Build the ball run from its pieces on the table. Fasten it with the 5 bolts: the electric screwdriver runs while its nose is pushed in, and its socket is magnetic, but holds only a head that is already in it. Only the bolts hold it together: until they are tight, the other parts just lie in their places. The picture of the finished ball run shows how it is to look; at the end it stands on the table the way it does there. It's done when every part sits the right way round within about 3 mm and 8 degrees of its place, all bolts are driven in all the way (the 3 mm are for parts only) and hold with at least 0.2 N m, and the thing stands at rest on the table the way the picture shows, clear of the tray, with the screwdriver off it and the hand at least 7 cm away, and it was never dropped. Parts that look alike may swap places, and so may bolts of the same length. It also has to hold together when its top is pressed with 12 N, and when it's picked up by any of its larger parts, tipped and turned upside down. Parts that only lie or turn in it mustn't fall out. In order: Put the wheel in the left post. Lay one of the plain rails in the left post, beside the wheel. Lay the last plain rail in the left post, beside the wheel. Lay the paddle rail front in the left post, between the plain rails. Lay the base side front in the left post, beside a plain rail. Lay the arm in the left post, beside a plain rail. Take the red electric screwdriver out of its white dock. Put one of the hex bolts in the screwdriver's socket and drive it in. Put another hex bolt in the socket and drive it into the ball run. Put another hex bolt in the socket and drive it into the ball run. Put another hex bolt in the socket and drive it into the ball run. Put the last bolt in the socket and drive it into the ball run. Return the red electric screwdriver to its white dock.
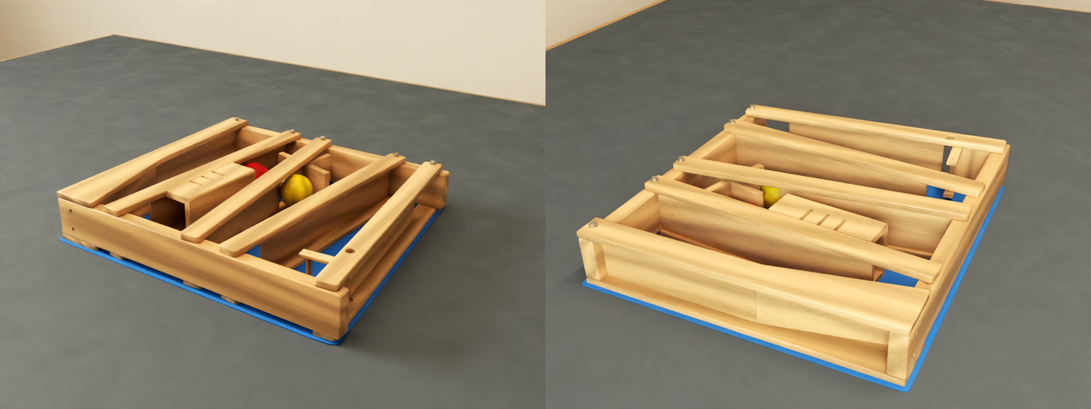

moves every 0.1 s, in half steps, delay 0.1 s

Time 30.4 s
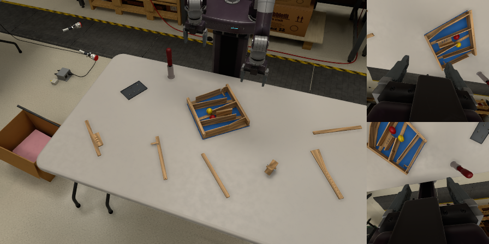C552 R504750583500600500406500535094e505640628 L572762517500600500406500535094e583657567

R499498503 L499498503
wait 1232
R501500502500502500500
R506504501501508497500
R512512499501518494500
R519522497502532489500
R528528496503546483492
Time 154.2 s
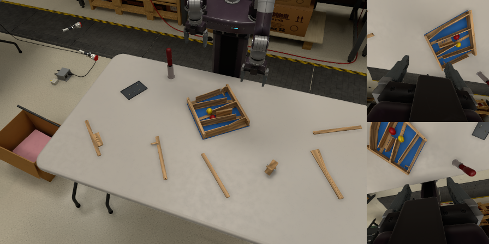C552 R505752583502600501409501541094e505640626 L572762517500600500406500535094e583657567

R536536493504560481500
R541542489506568477489
R542540484508572476500
R542538479509572474490
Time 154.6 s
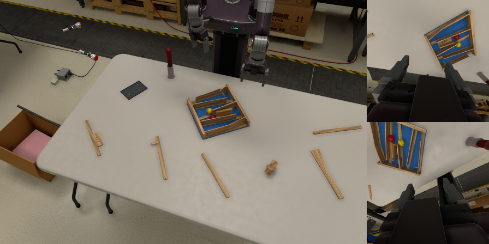C552 R514761580518598501440510580075e504646616 L572762517500600500406500535094e583657567

R540538478509572474500
R538536474511572473489
R536534471513572472500
R534532468513572472489
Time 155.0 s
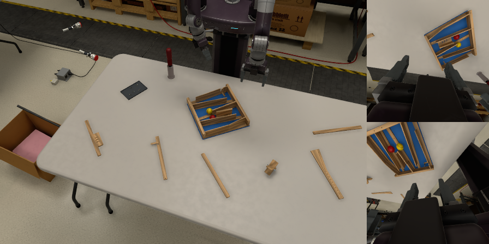C552 R522770574535594495492508599054e503654607 L572762517500600500406500535094e583657567

R529530464514570471500
R524528460516570470490
R520528458516570470500
R519528456516568470494
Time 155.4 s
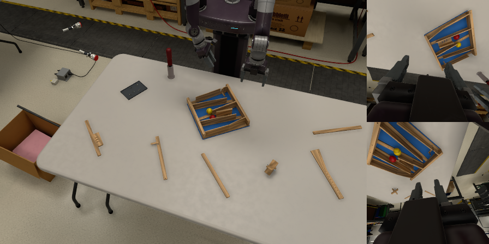C552 R528776567547587486538494592033e502661602 L572762517500600500406500535094e583657567

R518524455517568467500
R514522452518568466497
R506524451518566466500
R502524448517566464500
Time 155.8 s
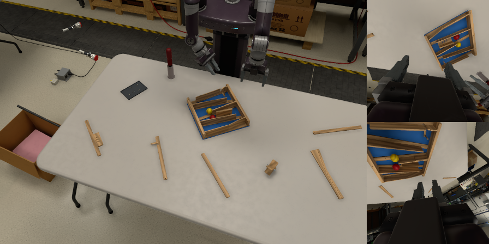C552 R532783555556577470576466555024e501674594 L572762517500600500406500535094e583657567

R497524449519566463500
R493524450519566463500
R487524448519566461500
R483524449518564459500
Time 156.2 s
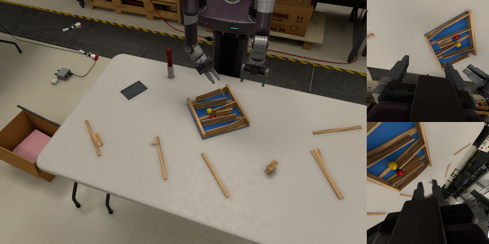C552 R531789544557567453579439508024e499684589 L572762517500600500406500535094e583657567

R478524450516562458500
R475526452516562458500
R471528452516562456500
R466530453515560454500
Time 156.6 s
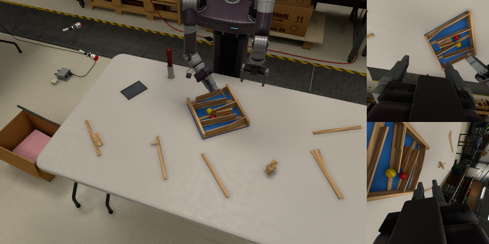C552 R526795532551558436550420467024e498696585 L572762517500600500406500535094e583657567

R460530455515560454500
R455530458514560452500e498556501
R453532462511560452500e499560513 Le499502498
R450532464509558453500
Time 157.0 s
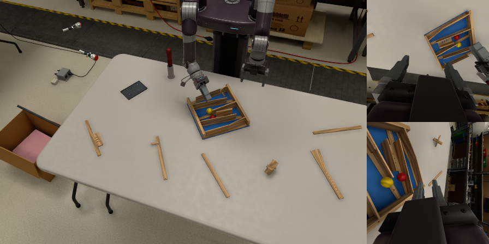C552 R518803522538550422499416446024e497708585 L572763517500600500406500535094e583658568

R453528469508552458500e502550513
R460530479507544464500e503546519 Le501504497
R471516486504532473500
R483506492503522483500e506518513
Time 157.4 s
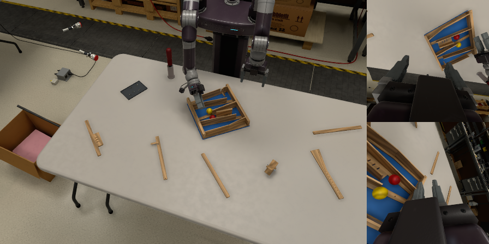C552 R508809516524546414456426449024e497717587 L572762517500600500406500535094e583657567

R492506498502512492500
hold
R498498501e501506509
hold
